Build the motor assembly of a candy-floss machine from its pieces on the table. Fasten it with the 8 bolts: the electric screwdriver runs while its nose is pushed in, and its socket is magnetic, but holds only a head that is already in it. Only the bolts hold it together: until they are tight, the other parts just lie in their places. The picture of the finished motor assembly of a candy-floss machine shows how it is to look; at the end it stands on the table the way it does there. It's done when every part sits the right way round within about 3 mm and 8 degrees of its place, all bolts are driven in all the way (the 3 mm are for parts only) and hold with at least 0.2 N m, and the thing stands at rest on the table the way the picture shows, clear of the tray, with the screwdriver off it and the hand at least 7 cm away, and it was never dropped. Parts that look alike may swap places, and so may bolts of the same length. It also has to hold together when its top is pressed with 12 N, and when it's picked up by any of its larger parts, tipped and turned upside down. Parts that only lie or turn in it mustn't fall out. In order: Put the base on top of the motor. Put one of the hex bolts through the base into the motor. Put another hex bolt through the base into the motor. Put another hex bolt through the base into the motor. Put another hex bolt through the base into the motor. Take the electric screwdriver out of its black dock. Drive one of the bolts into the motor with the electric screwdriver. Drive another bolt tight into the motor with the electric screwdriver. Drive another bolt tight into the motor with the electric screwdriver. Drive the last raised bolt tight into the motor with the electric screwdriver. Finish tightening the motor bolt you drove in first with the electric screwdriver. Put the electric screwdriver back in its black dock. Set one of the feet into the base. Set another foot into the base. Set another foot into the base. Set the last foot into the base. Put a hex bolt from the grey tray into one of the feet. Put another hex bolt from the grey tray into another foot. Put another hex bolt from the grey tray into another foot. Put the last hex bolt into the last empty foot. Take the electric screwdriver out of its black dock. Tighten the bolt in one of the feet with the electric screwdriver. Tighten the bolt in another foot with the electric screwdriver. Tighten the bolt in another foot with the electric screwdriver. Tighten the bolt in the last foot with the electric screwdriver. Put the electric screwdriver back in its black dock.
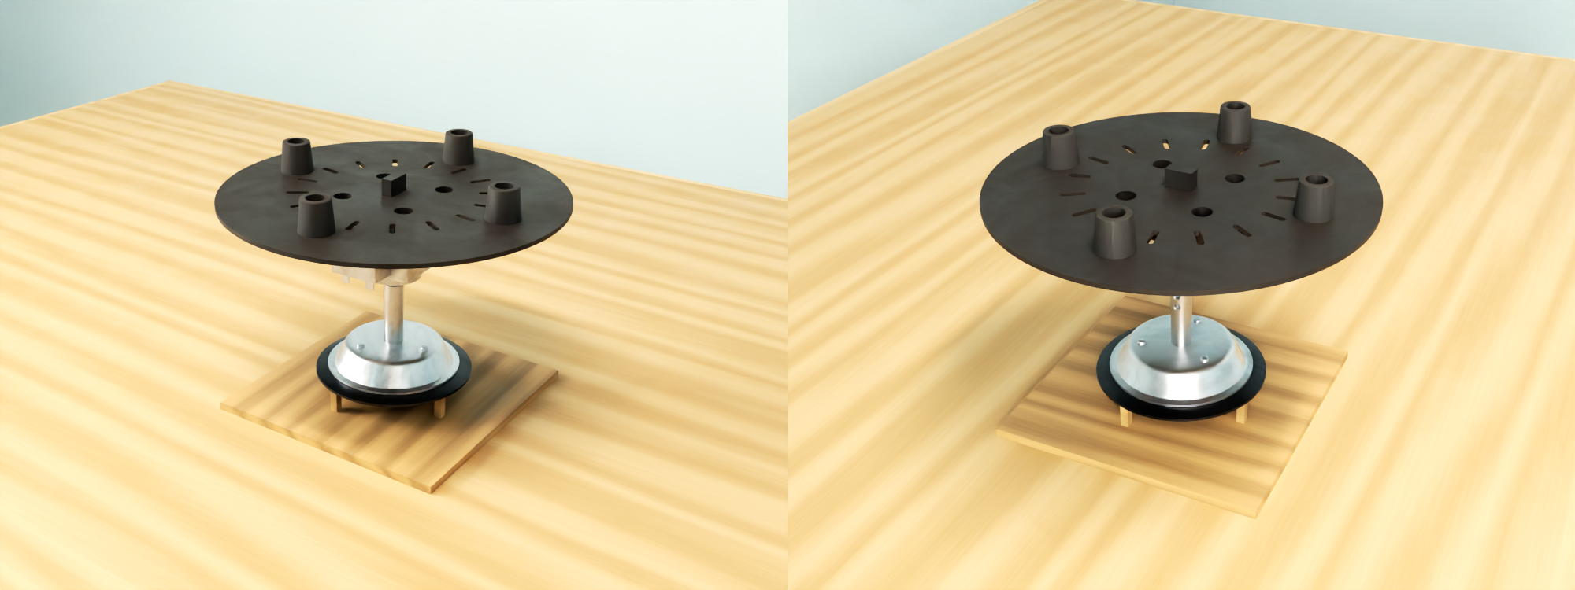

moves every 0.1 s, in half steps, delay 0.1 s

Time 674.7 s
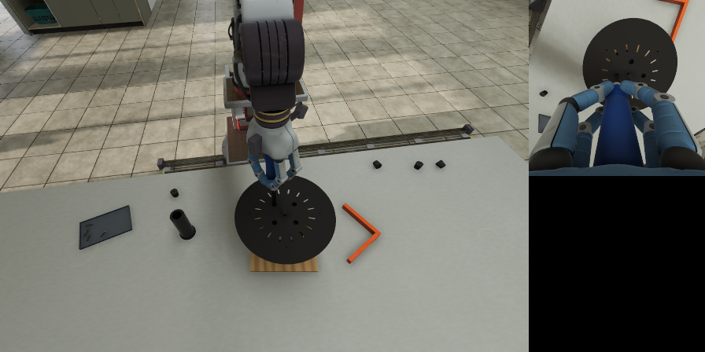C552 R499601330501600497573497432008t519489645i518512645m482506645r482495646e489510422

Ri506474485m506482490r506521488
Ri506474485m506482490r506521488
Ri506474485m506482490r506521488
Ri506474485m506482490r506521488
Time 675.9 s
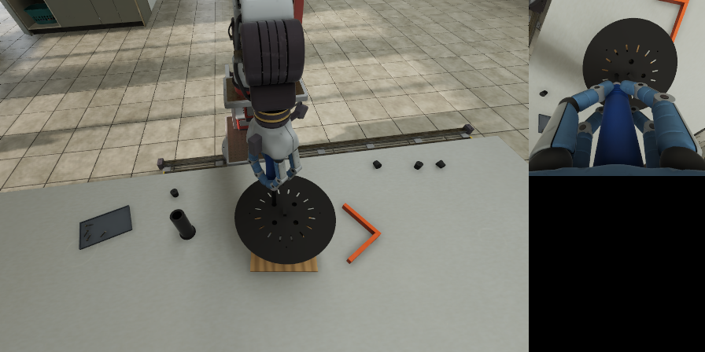C552 R499601330501600497573497432008t519489645i518512645m482506645r482495646e489510422

Ri506474485m506482490r506521488
Ri506474486m506482491r506521488
Ri506474486m506482491r506521488
Ri506474486m506482491r506521488
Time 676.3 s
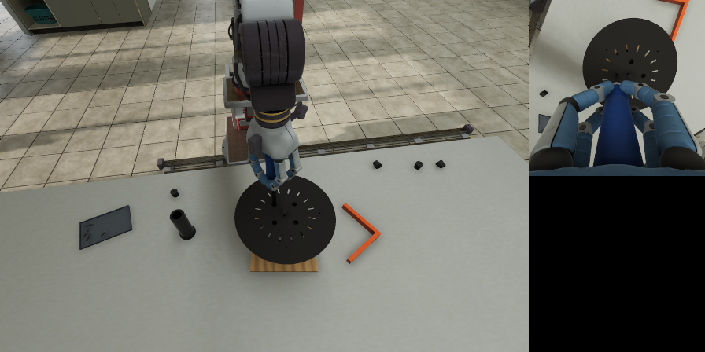C552 R499601330501600497573497432008t519489645i518512645m482506645r482495646e489510422

Ri506474485m506482490r506521488
Ri506474485m506482490r506521488
Ri506474486m506482491r506521488
Ri506474486m506482491r506521488
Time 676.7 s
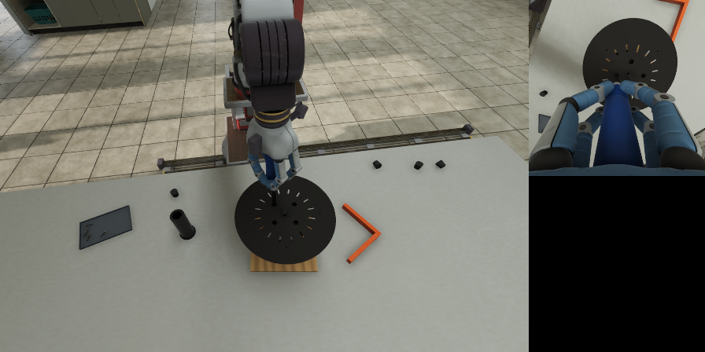C552 R499601330501600497573497432008t519489645i518512645m482506645r482495646e489510422

Ri506474486m506482491r506521488
Ri506474486m506482491r506521488
Ri506474486m506482491r506521488
Ri506474486m506482491r506521488
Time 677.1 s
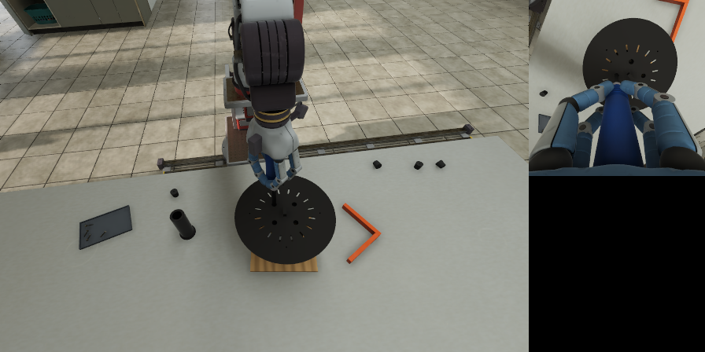C552 R499601330501600497573497432008t519489645i518512645m482506645r482495646e489510422

Ri506474486m506482491r506521488
Ri506474486m506482491r506521488
Ri506474486m506482491r506521488
Ri506474486m506482491r506521488
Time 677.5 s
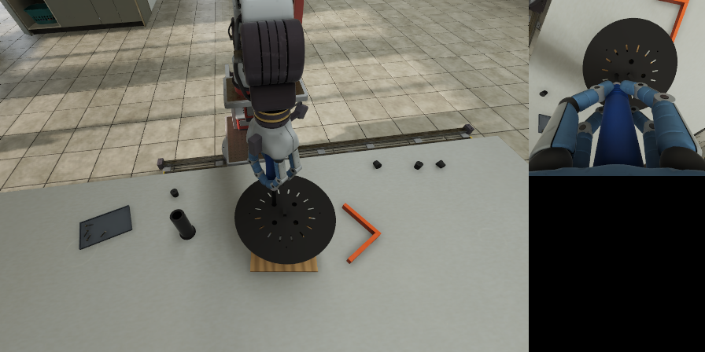C552 R499601330501600497573497432008t519489645i518512645m482506645r482495646e489510422

Ri506474486m506482491r506521488
Ri506474486m506482491r506521488
Ri506474486m506482491r506521488
Ri506474486m506482491r506521488
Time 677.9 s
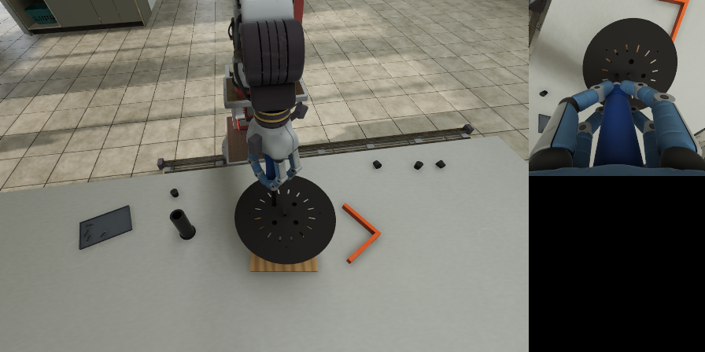C552 R499601330501600497573497432008t519489645i518512645m482506645r482495646e489510422

Ri506474486m506482491r506521488
Ri506474486m506482491r506521488
Ri506474486m506482491r506521488
Ri506474486m506482491r506521488
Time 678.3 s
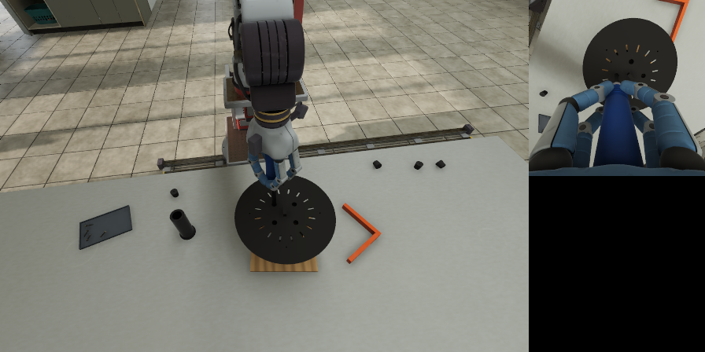C552 R499601330501600497573497432008t519489645i518512645m482506645r482495646e489510422

Ri506474486m506482491r506521488
Ri506474486m506482491r506522488
Ri506474485m506482490r506522487
Ri506474485m506482490r506521487
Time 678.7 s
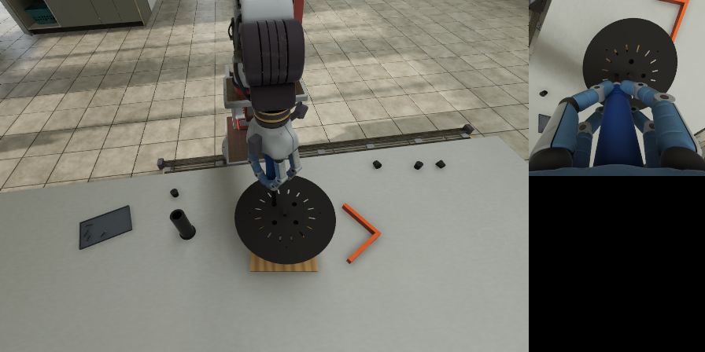C552 R499601330501600497573497432008t519489645i518512645m482506645r482495646e489510422

Ri506474486m506482491r506521488
Ri506474486m506482491r506521488
Ri506474486m506482491r506522488
Ri506474486m506482491r506522488
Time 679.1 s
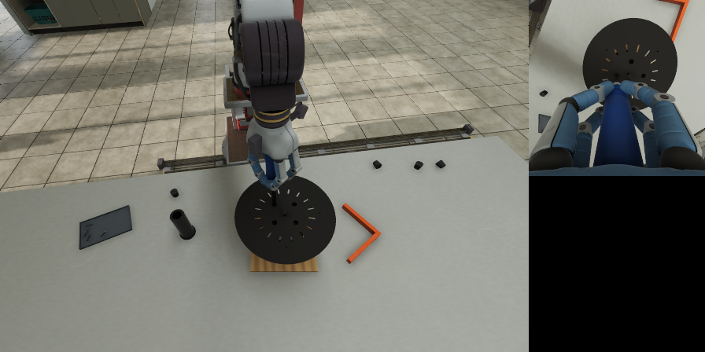C552 R499601330501600497573497432008t519489645i518512645m482506645r482495646e489510422

Ri506474486m506482491r506522488
Ri506474486m506482491r506522488
Ri506474485m506482490r506522487
R499502502i506474485m506482490r506522487
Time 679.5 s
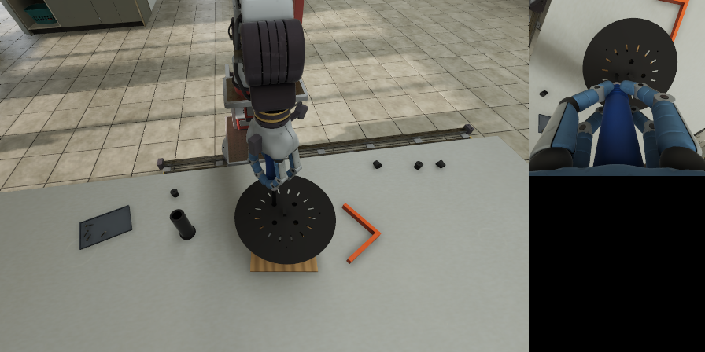C552 R499601330501600497573497432008t519489645i518512645m482506645r482495646e489510422

R499486502i506474486m506482491r506522488
R499472502i506474486m506482491r506522488
R499458502i506474485m506481490r506521488
R500444500500498500500i506474485m506481490r506522488
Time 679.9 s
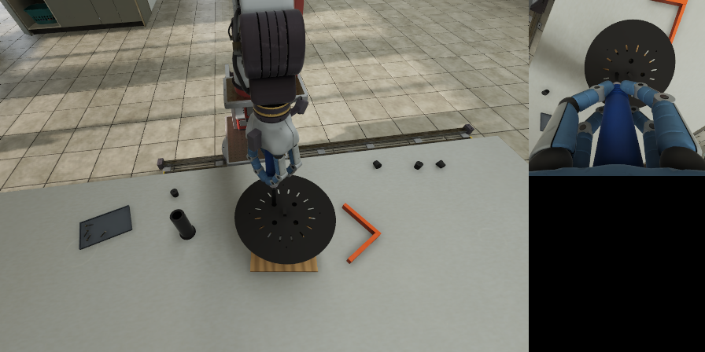C552 R499596330501600497573497432008t519489645i518512645m482506645r482495646e489509423

R501438498500496500500i506474485m506481490r506522487
R506432490500494500500i506474485m506481490r506522487
R515428477502490501500i506474485m506481490r506522487
R524460461502486501500i506474485m506481490r506522487
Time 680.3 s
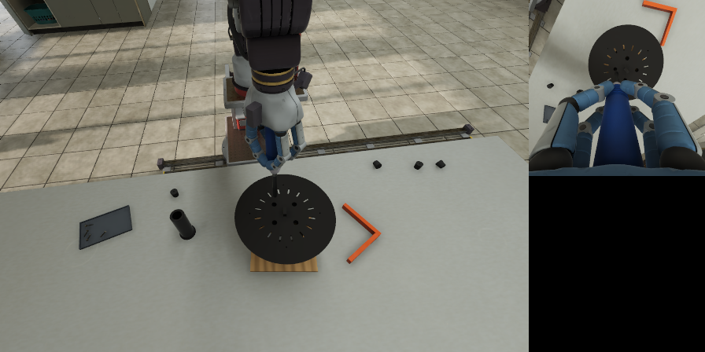C552 R501582328501600497576498435008t519489645i518512645m482506645r482495646e490509423

R532512451502484501500i506474486m506481490r506522488
R531546453502484501500i506474486m506481490r506522488
R525552464502488501500i506474486m506481490r506522488
R516540475499492502500i506474486m506481490r506522488
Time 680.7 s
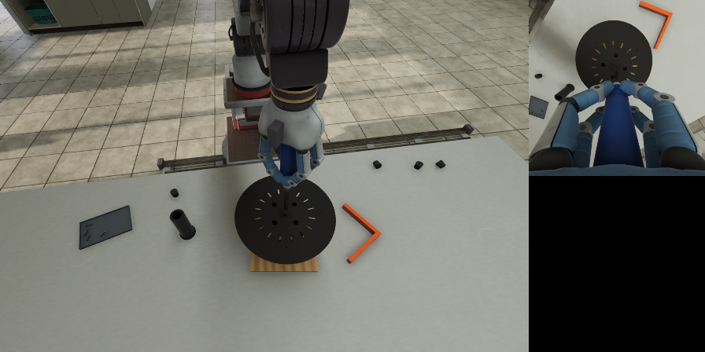C552 R507588318500600499583499444008t519489645i518512645m482506645r482495646e493518413

R511532485i506474486m506481490r506522488
R506516494i506474486m506481490r506522488
Ri506474486m506481490r506522488
R500500500i506474486m506481490r506522488
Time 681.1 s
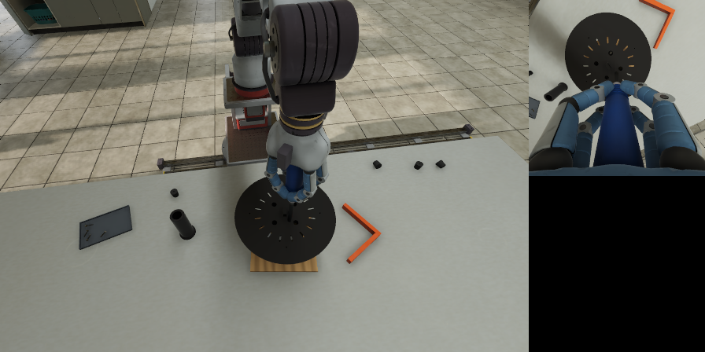C552 R508593316500600498584499446008t519489645i518512645m482506645r482495646e494521411

Ri506474486m507481490r506522488
Ri506474486m507481490r506522488
Ri506474486m507481490r506522488
Ri506474486m507481490r506522488
Ri506474486m507481490r506522488
Ri506474485m507481489r506522487
Ri506474485m507481489r506522487
Ri506474486m507481490r506522488
Ri506474486m507481490r506522488
Ri506474486m507481490r506522488
Ri506474485m507481489r506522487
Ri506474485m507481489r506522487
Ri506474486m507481490r506522488
Ri506474486m507481490r506522488
Ri506474486m507481490r506522488
Ri506474485m507481489r506522487
Ri506474485m507481489r506522487
Ri506474486m507481490r506522488
Ri506474486m507481490r506522488
Ri506474486m507481490r506522488
Ri506474485m507481489r506522487
Ri506474485m507481489r506522487
Ri506474485m507481489r506522487
Ri506474486m507481490r506522488
Ri506474486m507481490r506522488
Ri506474486m507481490r506522488
Ri506474485m507481489r506522487
Ri506474485m507481489r506522487
Ri506474485m507481489r506522487
Ri506474486m507481490r506522488
Ri506474486m507481490r506522488
Ri506474485m507481489r506522487
Ri506474485m507481489r507522487
Ri506474485m507481489r506522487
Ri506474486m507481490r506522488
Ri506474486m507481490r507522488
Ri506474485m507481489r507522487
Ri506474485m507481489r507522487
Ri506474485m507481489r507522487
Ri506474486m507481490r507522487
Ri506474486m507481490r507522487
Ri506474486m507481490r507522487
Ri506474486m507481490r507522487
Ri506474486m507481490r507522487
Ri506474486m507481490r507522487
Ri506474486m507481490r507522487
Ri506474486m507481490r507522487
Ri506474486m507481490r507522487
Ri506474486m507481490r507522487
Ri506474486m507481490r507522487
Ri506474486m507481490r507522487
Ri506474486m507481490r507522487
Ri506474486m507481490r507522487
Ri506474486m507481490r507522487
Rt498517492i506474486m507481490r507522487
Ri506474486m507481490r507522487
Ri506474486m507481490r507522487
Ri506474485m507481489r507522487
Ri506474485m507481489r507522487
Ri506474485m507481489r507522487
Ri506474485m507481489r507522487
Ri506474485m507481489r507522487
Ri506474485m507481489r507522487
Ri506474485m507481489r507522487
Ri506474485m507481489r507522487
Ri506474485m507481489r507522487
Ri506474485m507481489r507522487
Ri506474485m507481489r507522487
Ri506474485m507481489r507522487
Ri506474485m507481489r507522487
Ri506474485m507481489r507522487
Ri506474485m507481489r507522487
Ri506474485m507481489r507522487
Ri506474485m507481489r507522487
Ri506474485m507481489r507522487
Ri506474485m507481489r507522487
Ri506474485m507481489r507522487
Ri506474485m507481489r507522487
R508500502i506474485m507481489r507522487
R518504505i506474485m507481489r507522487
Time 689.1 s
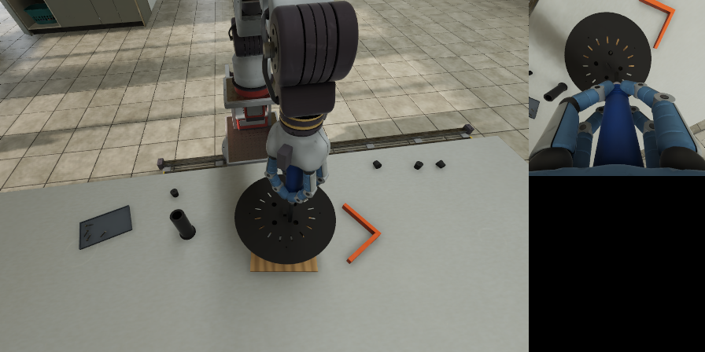C552 R508593316500600498584499446008t519489645i518512645m482506645r482495646e495520411

R520506505497500501500i506474485m507481489r507522487
R512510502i506474485m507481489r507522487
R506508501i506474485m507481489r507522487
Ri506474485m507481489r507522487
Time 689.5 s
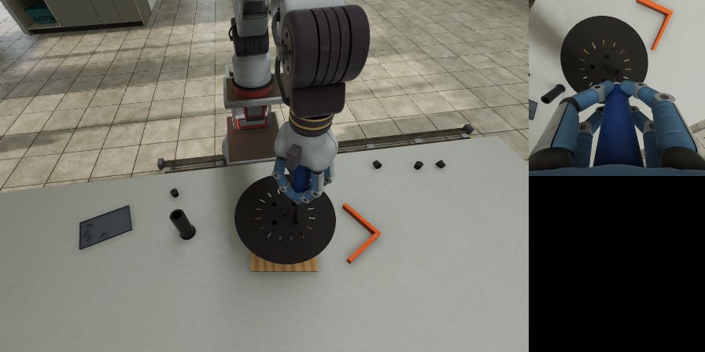C552 R512595317499600497584499445008t519489645i518512645m482506645r482495646e496520412

Ri506474485m507481489r507522487
Ri506474485m507481489r507522487
Ri506474485m507481489r507522487
Ri506474485m507481489r507522487
Ri506474485m507481489r507522487
Ri506474485m507481489r507522487
Ri506474485m507481489r507522487
Ri506474485m507481489r507522487
Ri506474485m507481489r507522487
Ri506474485m507481489r507522487
Ri506474485m507481489r507522487
Ri506474485m507481489r507522487
Ri506474485m507481489r507522487
Ri506474485m507481489r507522487
Ri506474485m507481489r507522487
Ri506474485m507481489r507522487
Ri506474485m507481489r507522487
Ri506474485m507481489r507522487
Ri506474485m507481489r507522487
Ri507474485m507481489r507522487
Ri507474486m507481490r507522487
Ri507474486m507481490r507522487
Ri507474485m507481489r507522487
Ri507474485m507481489r507522487
Ri507474485m507481489r507522487
Ri507474485m507481489r507522487
Ri507474486m507481490r507522487
Ri507474486m507481490r507522487
Ri507474485m507481489r507522487
Ri507474485m507481489r507522487
Ri507474485m507481489r507522487
Ri507474486m507481489r507522487
Ri507474486m507481489r507522487
Ri507474486m507481489r507522487
Ri507474485m507481489r507522487
Ri507474485m507481489r507522487
Ri507474486m507481489r507522487
Ri507474486m507481489r507522487
Ri507474486m507481489r507522487
Ri507474486m507481489r507522487
Ri507474486m507481489r507522487
Ri507474486m507481489r507522487
Ri507474486m507481489r507522487
Ri507474486m507481489r507522487
Ri507474486m507481489r507522487
R503498499i507474486m507481489r507522487
R507498499501500503500i507474486m507481489r507522487
R506500501500500504500i507474486m507481489r507522487
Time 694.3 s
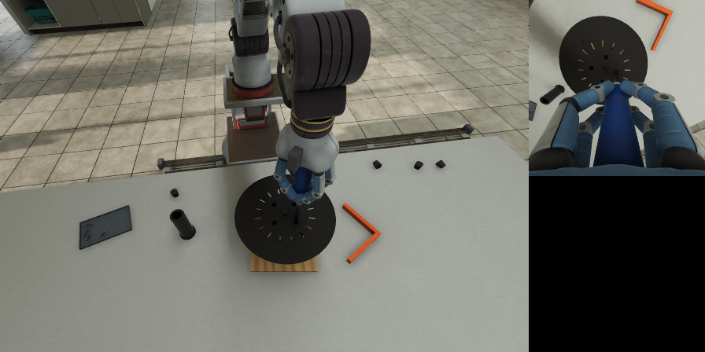C552 R513595317499600497584500446008t519489645i518512645m482506645r482495646e497520411

Ri507474486m507481489r507522487
R500500500i507474486m507481489r507522487
R500504500i507474486m507481489r507522487
R500506500i507474486m507481489r507522487
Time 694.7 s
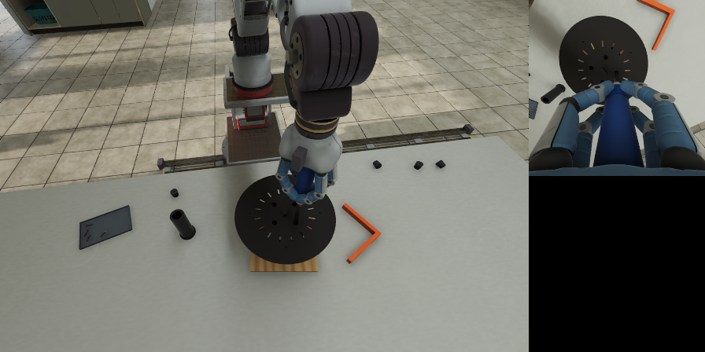C552 R513596317497600497584501446008t519489645i518512645m482506645r482495646e497520411

R500504500i507474486m507481489r507522487
R500504500i507474486m507481489r507522487
R500504500i507474486m507481489r507522487
R500504500i507474486m507481489r507522487
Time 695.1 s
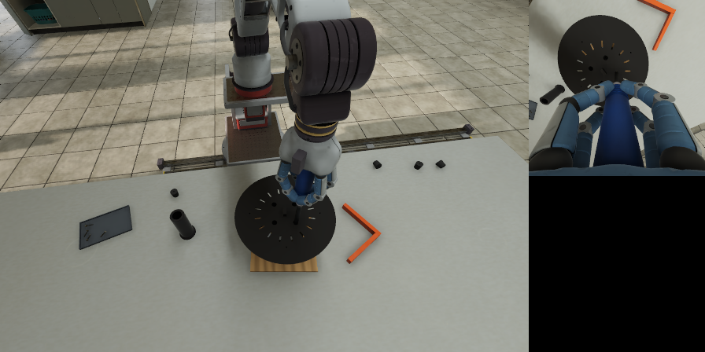C552 R513597317497600497584500446008t519489645i518512645m482506645r482495646e497521411

R500504500i507474486m507481489r507522487
R500502500i507474486m507481489r507522487
R500504500i507474486m507481489r507522487
R500498500i507474486m507481489r507522487
Ri507474486m507481489r507522487
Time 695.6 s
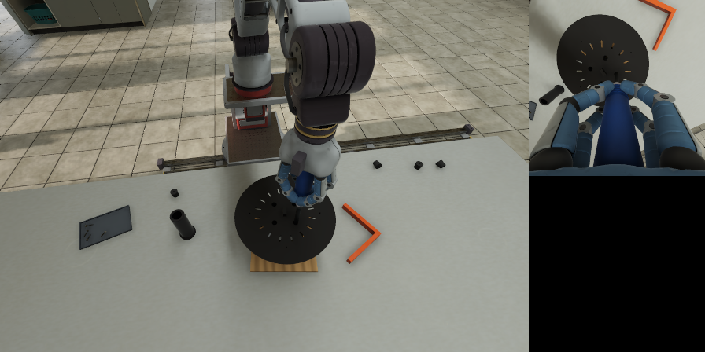C552 R513598317497600497584501446008t519489645i518512645m482506645r482495646e497521411

Ri507474486m507481489r507522487
Ri507474486m507481489r507522487
Ri507474486m507481489r507522487
Ri507474486m507481489r507522487
Ri507474486m507481489r507522487
Ri507474486m507481489r507522487
Ri507474486m507481489r507522487
Ri507474486m507481489r507522487
R500502500i507474486m507481489r507522487
R500508500i507474486m507481489r507522487
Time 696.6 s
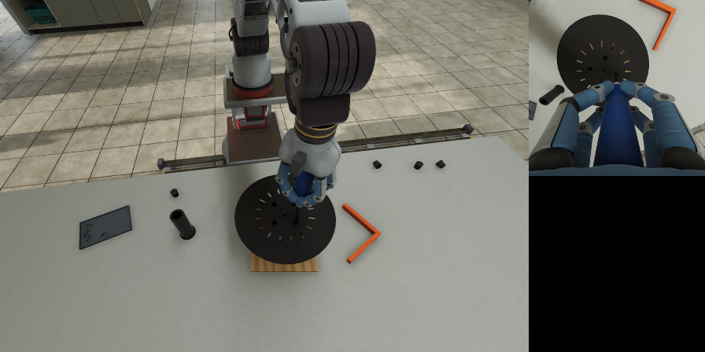C552 R513598317497600497584500446008t519489645i518512645m482506645r482495646e497521411

R500512500i507474486m507481489r507522487
Ri507474486m507481489r507522487
R500510500i507474486m507481489r507522487
Ri507474486m507481489r507522487
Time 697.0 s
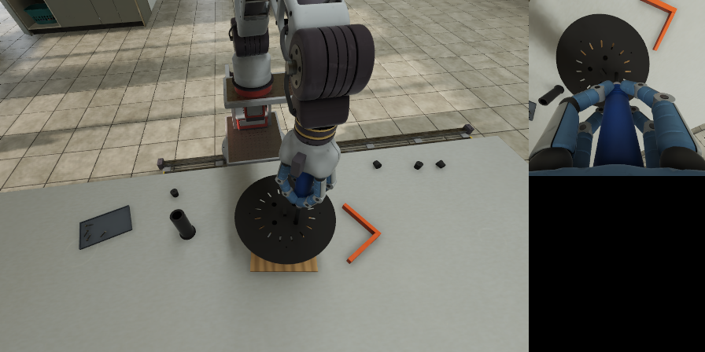C552 R513599317497600497584501446008t519489645i518512645m482506645r482495646e497521411

R498508499i507474486m507481490r507522487
R498510499i507474486m507481490r507522487
Ri507474486m507481489r507522487
R500510500i507474486m507481489r507522487
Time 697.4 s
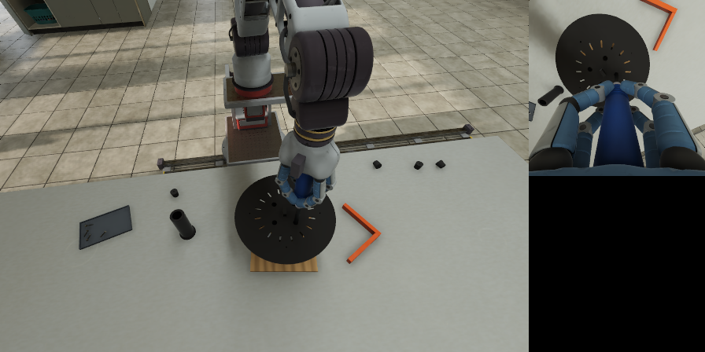C552 R513599317498600497584500446008t519489645i518512645m482506645r482495646e497521411

Ri507474486m507481489r507522487
R500510500i507474486m507481490r507522487
Ri507474486m507481490r507522487
R500510500i507474486m507481489r507522487
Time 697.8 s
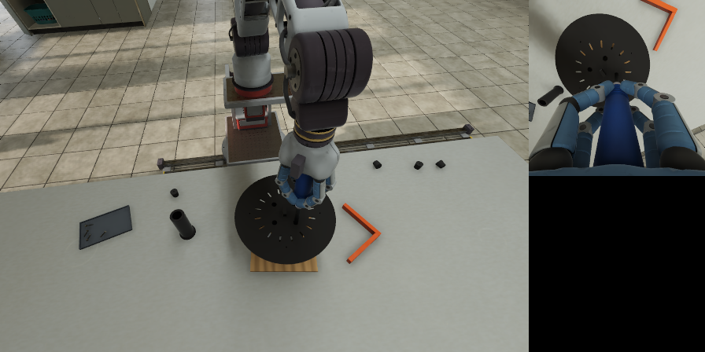C552 R513600317498600497584500446008t519489645i518512645m482506645r482495646e497521411

Ri507474486m507481489r507522487
R501512498i507474486m507481490r507522487
Ri507474486m507481490r507522487
Ri507474486m507481490r507522487
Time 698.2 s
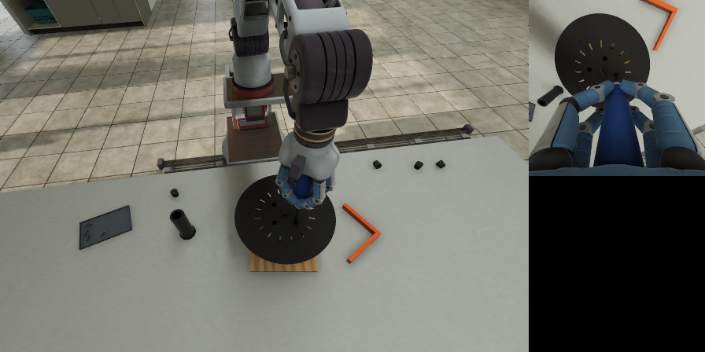C552 R513600317497600497584500446007t519489645i518512645m482505645r482495646e497521411

Ri507474486m507481490r507522487
Ri507474486m507481489r507522487
R500512500i507474486m507481489r507522487
Ri507474486m507481490r507522487
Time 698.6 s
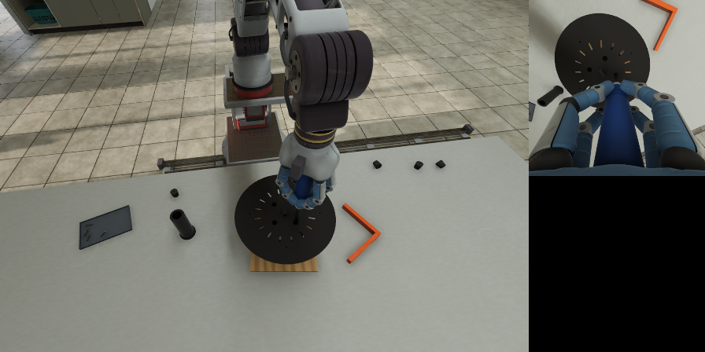C552 R513600317497600497584501446007t519489645i518512645m482505645r482495646e497521411

Ri507474486m507481490r507522487
Ri507474486m507481490r507522487
Ri507474486m507481490r507522487
Ri507474486m507481490r507522487
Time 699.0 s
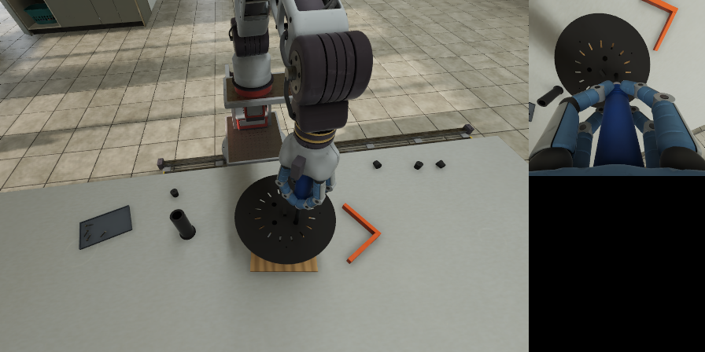C552 R513600317497600497584501446007t519489645i518512645m482505645r482495646e497521411

Ri507474486m507481490r507522487
R498512499i507474486m507481490r507522487
Ri507474486m507481490r507522487
Ri507474486m507481489r507522487
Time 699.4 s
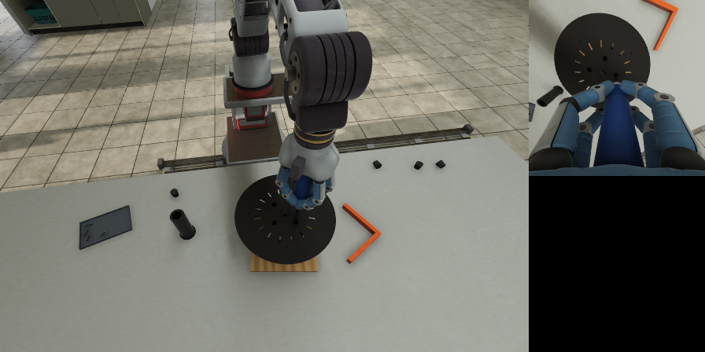C552 R513600317498600497584500446007t519489645i518512645m482505645r482495646e497521410

Ri507474486m507481489r507522487
Ri507474486m507481490r507522487
R500512500i507474486m507481490r507522487
Ri507474486m507481490r507522487
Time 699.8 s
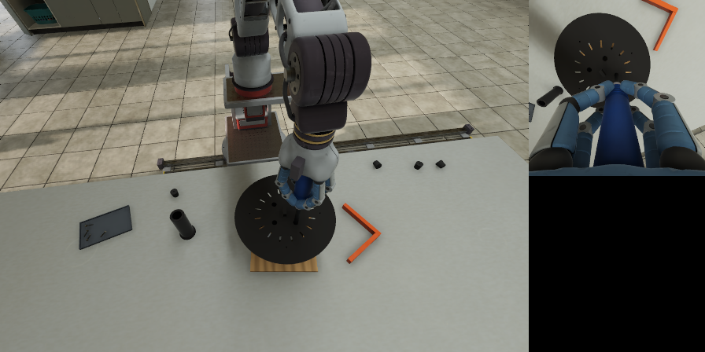C552 R513600317498600497584500446007t519489645i518512645m482505645r482495646e497521410

Ri507474486m507481490r507522487
Ri507474486m507481490r507522487
Ri507474486m507481490r507522487
Ri507474486m507481490r507522487
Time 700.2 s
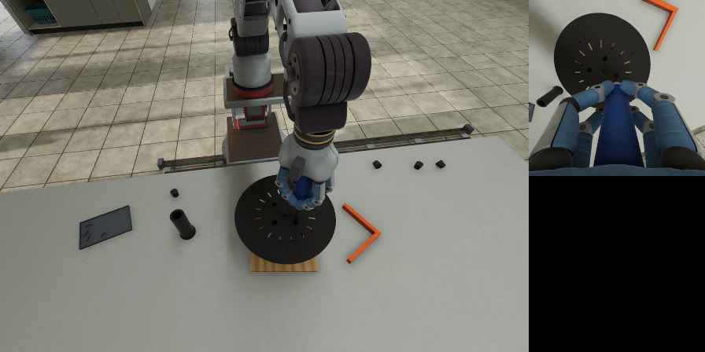C552 R513601317498600497584500446007t519489645i518512645m482505645r482495646e497521410

Ri507474486m507481490r507522487
Ri507474486m507481490r507522487
Ri507474486m507481489r507522487
Ri507474486m507481490r507522487
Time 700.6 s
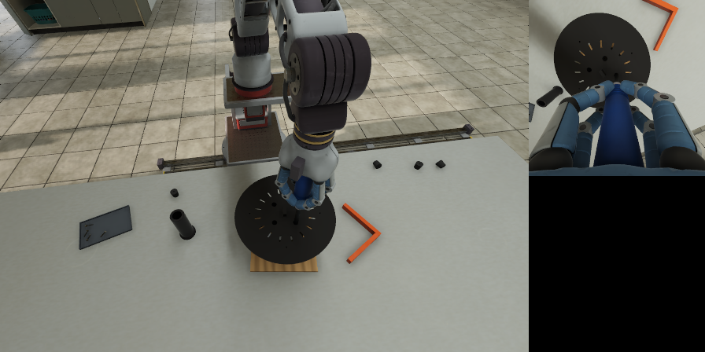C552 R513601317498600497584500446007t519489645i518512645m482505645r482495646e497521410

Ri507474486m507481490r507522487
Ri507474486m507481490r507522487
R500512500i507474486m507481490r507522487
Ri507474486m507481490r507522487
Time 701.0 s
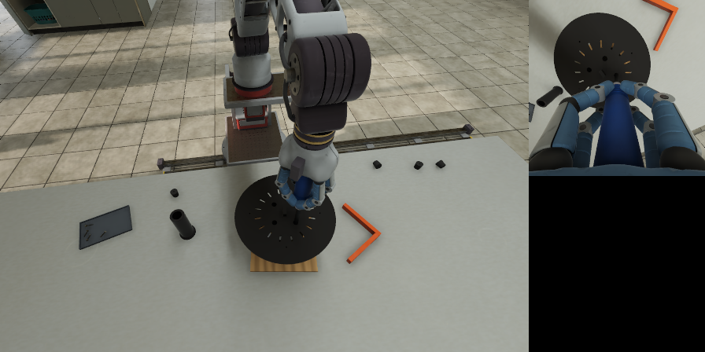C552 R513601317498600497584500446007t519489645i518512645m482505645r482495646e497521410

Ri507474486m507481490r507522487
Ri507474486m507481490r507522487
Ri507474486m507481490r507522487
R500512500i507474486m507481490r507522487
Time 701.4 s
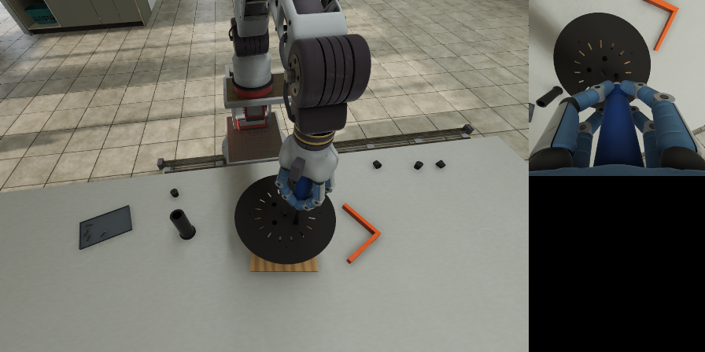C552 R513601317498600497584500446007t519489645i518512645m482505645r482495646e497521410

Ri507474486m507481490r507522487
Ri507474486m507481490r507522487
R498512499i507474486m507481489r507522487
Ri507474486m507481490r507522487
